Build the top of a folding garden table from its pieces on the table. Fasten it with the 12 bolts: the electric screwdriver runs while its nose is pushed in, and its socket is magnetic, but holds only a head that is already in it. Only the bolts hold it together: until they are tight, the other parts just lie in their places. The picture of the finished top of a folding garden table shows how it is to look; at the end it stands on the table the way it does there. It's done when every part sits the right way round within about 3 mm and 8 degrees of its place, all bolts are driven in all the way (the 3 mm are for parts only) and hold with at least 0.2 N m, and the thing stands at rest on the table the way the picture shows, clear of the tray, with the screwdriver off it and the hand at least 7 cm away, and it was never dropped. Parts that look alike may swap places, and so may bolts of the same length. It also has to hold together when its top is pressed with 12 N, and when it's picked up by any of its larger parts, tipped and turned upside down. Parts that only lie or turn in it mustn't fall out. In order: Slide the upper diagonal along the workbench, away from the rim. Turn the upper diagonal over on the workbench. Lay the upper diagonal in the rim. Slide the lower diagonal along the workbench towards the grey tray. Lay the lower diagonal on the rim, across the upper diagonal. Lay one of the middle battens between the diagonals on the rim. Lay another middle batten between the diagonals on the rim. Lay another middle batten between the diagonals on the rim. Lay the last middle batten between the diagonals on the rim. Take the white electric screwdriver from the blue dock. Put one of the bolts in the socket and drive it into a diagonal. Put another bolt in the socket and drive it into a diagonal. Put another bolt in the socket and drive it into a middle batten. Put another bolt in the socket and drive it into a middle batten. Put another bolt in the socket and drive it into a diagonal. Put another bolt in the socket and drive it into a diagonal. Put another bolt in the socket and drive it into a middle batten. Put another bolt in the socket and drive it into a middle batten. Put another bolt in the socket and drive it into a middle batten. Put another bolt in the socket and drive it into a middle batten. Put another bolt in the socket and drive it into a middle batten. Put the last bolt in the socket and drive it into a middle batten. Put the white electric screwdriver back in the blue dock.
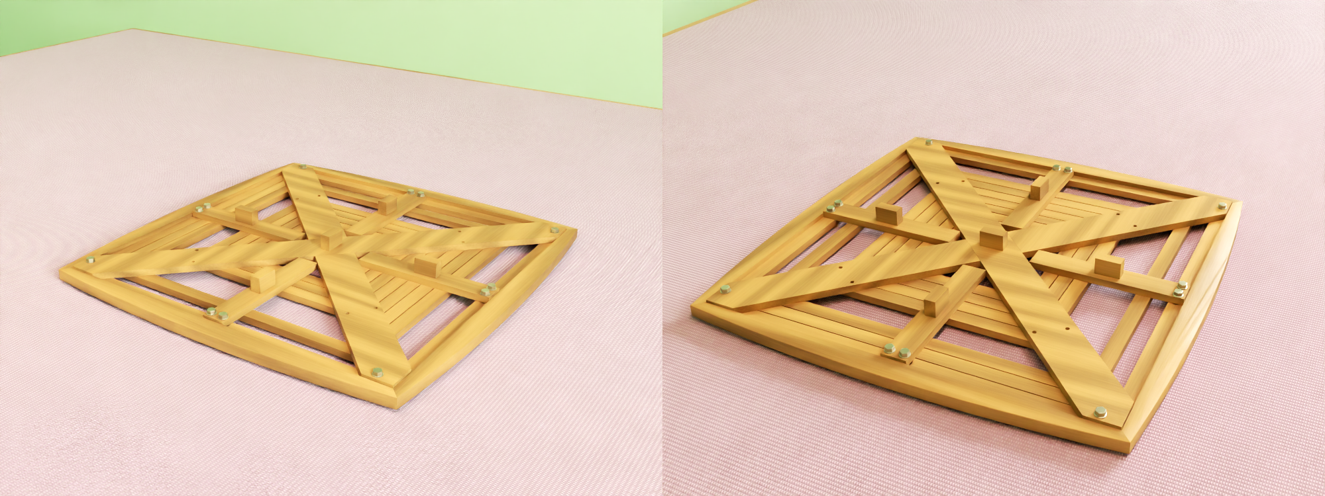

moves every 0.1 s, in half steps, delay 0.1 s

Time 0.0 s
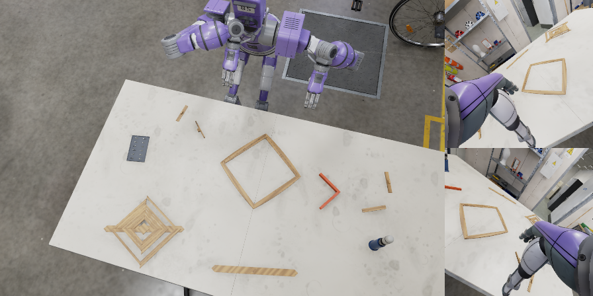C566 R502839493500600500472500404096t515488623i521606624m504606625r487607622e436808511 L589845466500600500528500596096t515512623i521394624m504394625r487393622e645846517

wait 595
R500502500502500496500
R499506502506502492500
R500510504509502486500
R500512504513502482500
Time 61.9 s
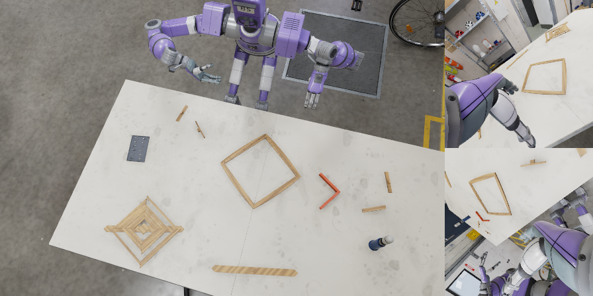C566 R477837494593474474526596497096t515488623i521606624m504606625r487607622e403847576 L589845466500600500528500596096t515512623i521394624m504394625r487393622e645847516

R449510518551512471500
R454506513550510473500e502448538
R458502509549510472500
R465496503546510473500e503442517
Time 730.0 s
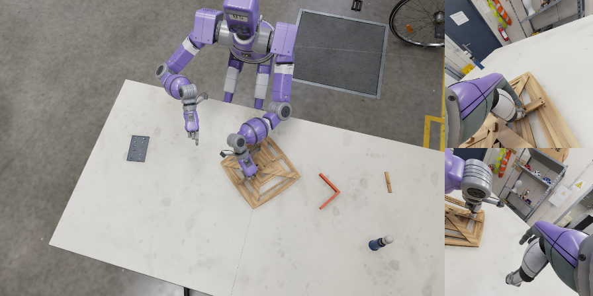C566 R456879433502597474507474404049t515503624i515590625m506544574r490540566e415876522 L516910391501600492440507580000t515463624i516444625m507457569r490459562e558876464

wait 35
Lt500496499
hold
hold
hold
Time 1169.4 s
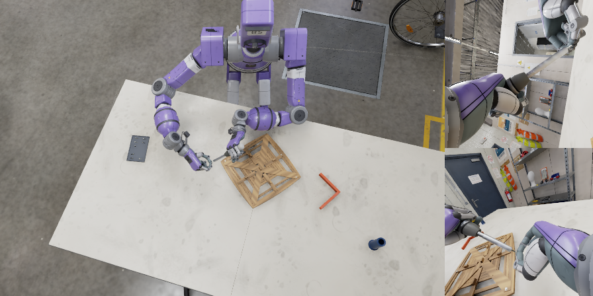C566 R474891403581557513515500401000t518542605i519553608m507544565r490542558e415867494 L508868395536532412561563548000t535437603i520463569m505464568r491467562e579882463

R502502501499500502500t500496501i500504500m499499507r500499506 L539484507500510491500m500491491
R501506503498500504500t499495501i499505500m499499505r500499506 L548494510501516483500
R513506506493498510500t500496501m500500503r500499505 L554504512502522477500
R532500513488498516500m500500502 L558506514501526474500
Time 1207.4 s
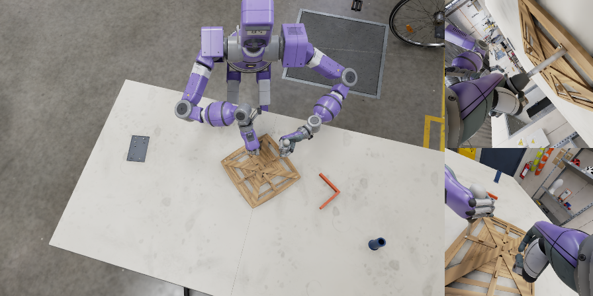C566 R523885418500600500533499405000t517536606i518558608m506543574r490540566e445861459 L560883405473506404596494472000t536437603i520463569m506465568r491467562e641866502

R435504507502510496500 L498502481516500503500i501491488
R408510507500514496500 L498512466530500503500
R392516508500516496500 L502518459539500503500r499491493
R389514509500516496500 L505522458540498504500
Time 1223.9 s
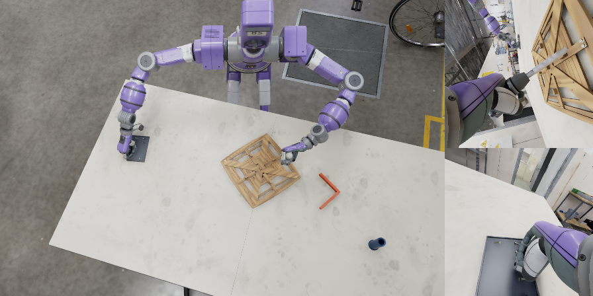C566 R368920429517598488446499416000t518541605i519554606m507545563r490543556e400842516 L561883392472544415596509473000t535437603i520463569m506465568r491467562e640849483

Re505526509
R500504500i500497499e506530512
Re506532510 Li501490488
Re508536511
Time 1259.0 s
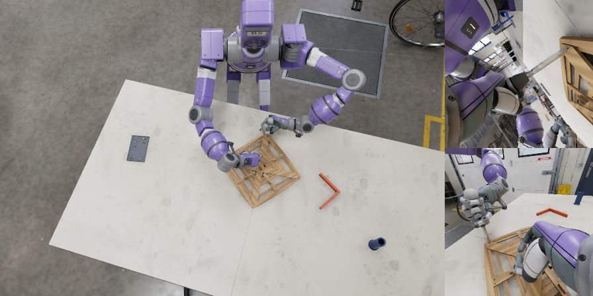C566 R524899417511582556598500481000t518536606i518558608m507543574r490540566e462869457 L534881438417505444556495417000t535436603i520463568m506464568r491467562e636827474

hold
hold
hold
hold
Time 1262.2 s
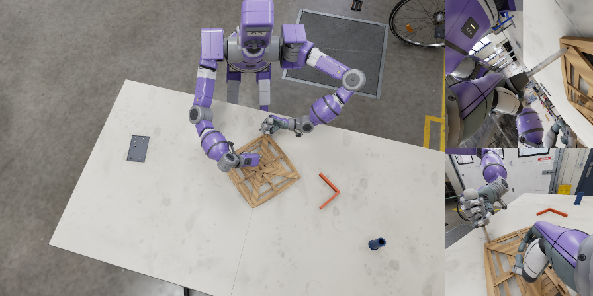C566 R524899417511582556598500481000t518536606i518558608m507543574r490540566e462869457 L534881438417505444556495417000t535436603i520463568m505464568r491467562e636827474

hold
hold
hold
hold
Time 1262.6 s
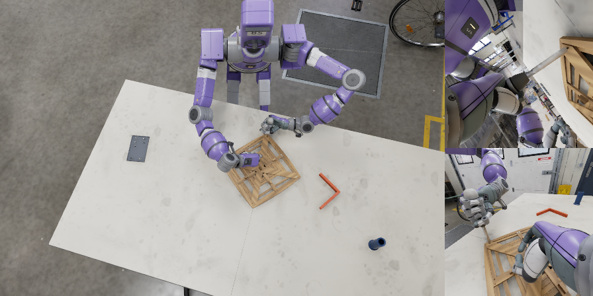C566 R524899417511582556598500481000t518536606i518558608m507543574r490540566e462869457 L534881438417505444556495417000t535436603i520463568m505464568r491467562e636827474

hold
hold
hold
hold
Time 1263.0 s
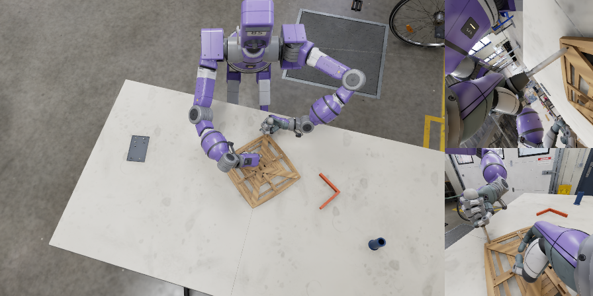C566 R524899417511582556598500481000t518536606i518558608m507543574r490540566e462869457 L534881438417505444556495417000t535436603i520463568m505464568r491467562e636827474

hold
hold
hold
hold
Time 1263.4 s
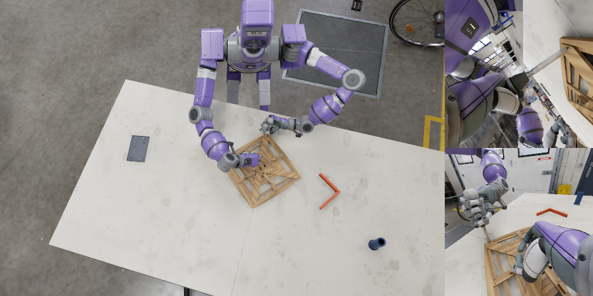C566 R524899417511582556598500481000t518536606i518558608m507543574r490540566e462869457 L534881438417505444556495417000t535436603i520463568m505464568r491467562e636827474

hold
hold
hold
hold
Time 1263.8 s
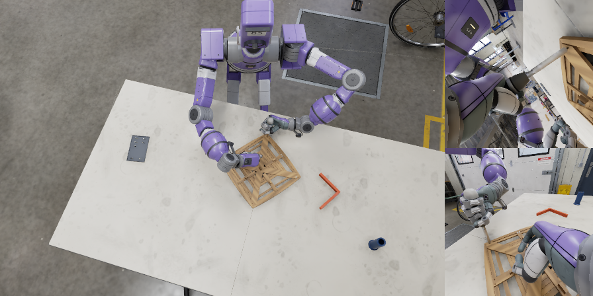C566 R524899417511582556598500481000t518536606i518558608m507543574r490540566e462869457 L534881438417505444556495417000t535436603i520463568m505464568r491467562e636827474

hold
hold
L503500499
hold
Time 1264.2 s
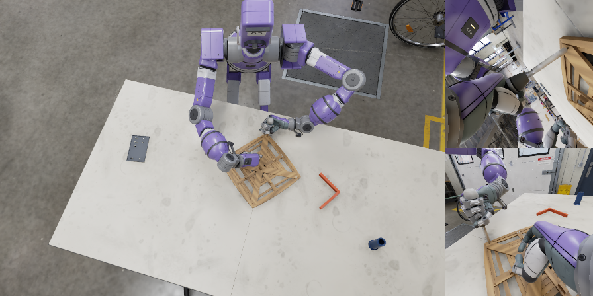C566 R524899417511582556598500481000t518536606i518558608m507543574r490540566e462869457 L534881438417505444556495417000t535436603i520463568m505464568r491467562e636827474

L504500500m501491493
hold
hold
L498502499
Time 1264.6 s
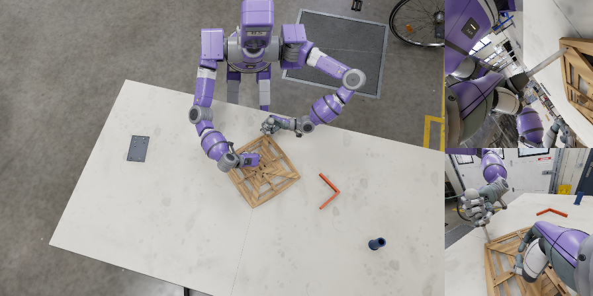C566 R524899417511582556598500481000t518536606i518558608m507543574r490540566e462869457 L535881438417505444556495417000t535436603i520463569m506464568r491467562e636827474

L497502501m500492492
Lm499492492
hold
hold
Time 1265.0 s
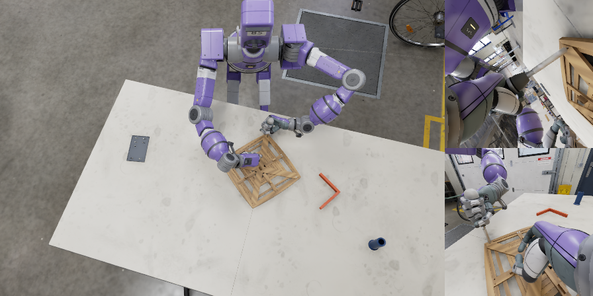C566 R524899417511582556598500481000t518536606i518558608m507543574r490540566e462869457 L534881438417505444556495417000t535436603i520463568m505464568r491467562e636827474

hold
hold
hold
Lr500492492
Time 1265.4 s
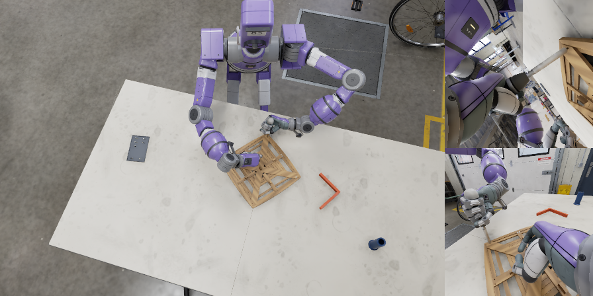C566 R524899417511582556598500481000t518536606i518558608m507543574r490540566e462869457 L534881438417505444556495417000t535436603i520463568m505464568r491467562e636827474

hold
hold
hold
hold
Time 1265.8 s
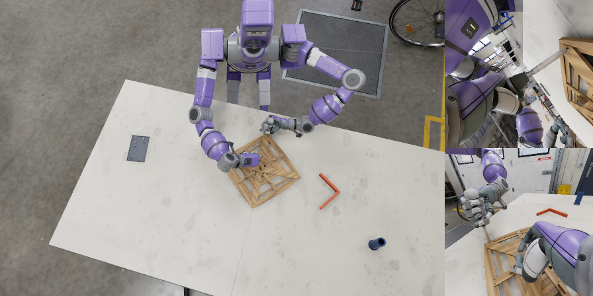C566 R524899417511582556598500481000t518536606i518558608m507543574r490540566e462869457 L534881438417505444556495417000t535436603i520463568m505464568r491467562e636827474

hold
hold
Lr499492493
hold
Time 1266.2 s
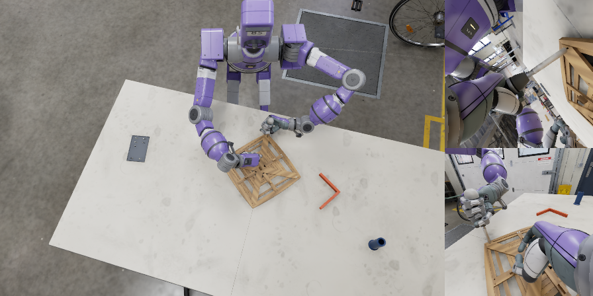C566 R524899417511582556598500481000t518536606i518558608m507543574r490540566e462869457 L534881438417505444556495417000t535436603i520463568m505464568r491467562e636827474

hold
hold
hold
hold
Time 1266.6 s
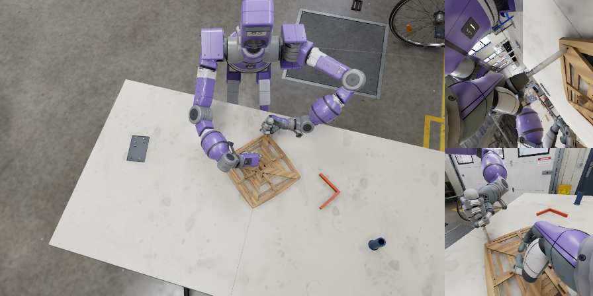C566 R524899417511582556598500481000t518536606i518558608m507543574r490540566e462869457 L534881438417505444556495417000t535436603i520463568m505464568r491467562e636827474

hold
hold
hold
hold
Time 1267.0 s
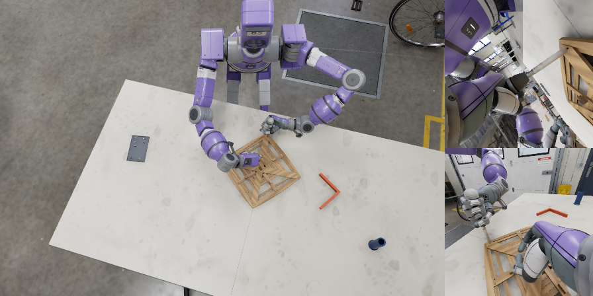C566 R524899417511582556598500481000t518536606i518558608m507543574r490540566e462869457 L534881438417505444556495417000t535436603i520463568m505464568r491467562e636827474

hold
hold
hold
hold
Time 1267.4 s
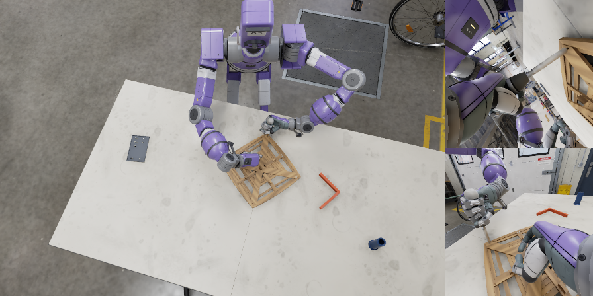C566 R524899417511582556598500481000t518536606i518558608m507543574r490540566e462869457 L534881438417505444556495417000t535436603i520463568m505464568r491467562e636827474

hold
hold
hold
hold
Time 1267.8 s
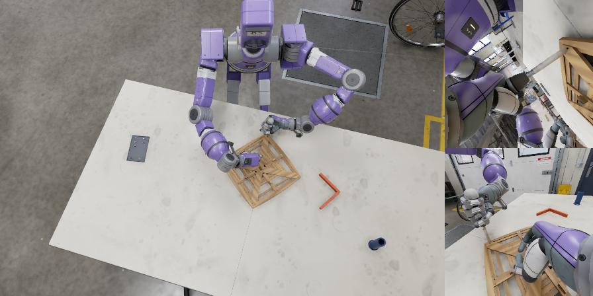C566 R524899417511582556598500481000t518536606i518558608m507543574r490540566e462869457 L534881438417505444556495417000t535436603i520463568m505464568r491467562e636827474

hold
hold
hold
hold
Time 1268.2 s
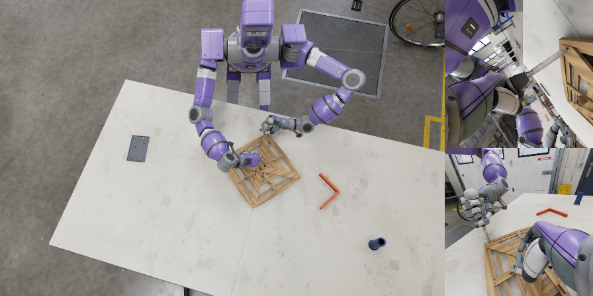C566 R524899417511582556598500481000t518536606i518558608m507543574r490540566e462869457 L534881438417505444556495417000t535436603i520463568m505464568r491467562e636827474

hold
hold
hold
hold
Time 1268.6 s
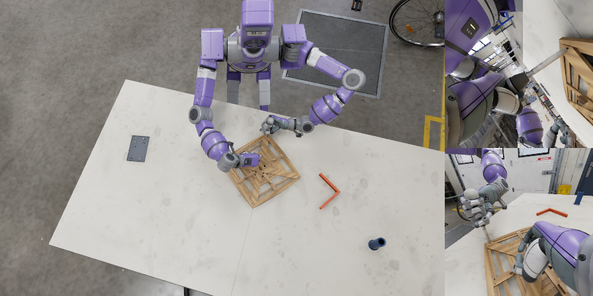C566 R524899417511582556598500481000t518536606i518558608m507543574r490540566e462869457 L534881438417505444556495417000t535436603i520463568m505464568r491467562e636827474

hold
hold
hold
hold
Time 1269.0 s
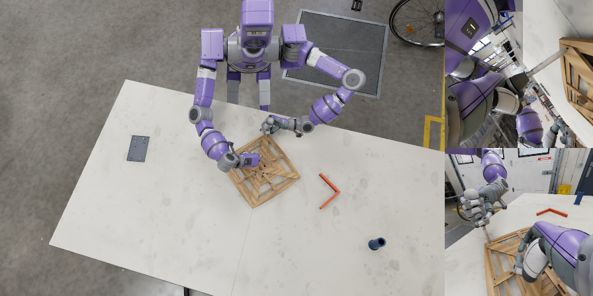C566 R524899417511582556598500481000t518536606i518558608m507543574r490540566e462869457 L534881438417505444556495417000t535436603i520463568m505464568r491467562e636827474

hold
hold
hold
hold
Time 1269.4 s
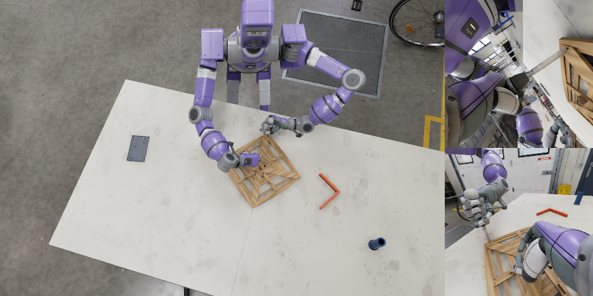C566 R524899417511582556598500481000t518536606i518558608m507543574r490540566e462869457 L534881438417505444556495417000t535436603i520463568m505464568r491467562e636827474

hold
hold
hold
hold
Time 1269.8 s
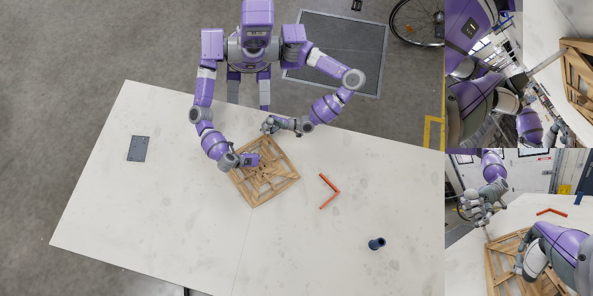C566 R524899417511582556598500481000t518536606i518558608m507543574r490540566e462869457 L534881438417505444556495417000t535436603i520463568m505464568r491467562e636827474

hold
hold
hold
hold
